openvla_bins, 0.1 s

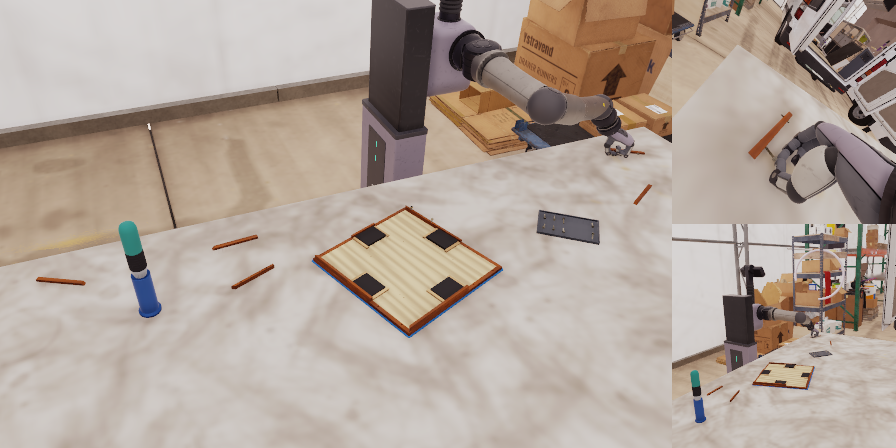R 833 -202 1753, 2 71 71, 99 8 -10, 0, tips 14 34 90, 16 43 91, 5 37 60, -8 34 53. Base. Camera 914, 0 -79 -61

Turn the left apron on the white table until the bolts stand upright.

128 127 129 128 128 128 0 128 128 128 128 128 128 128 128 128 128 128 128 128 128 128
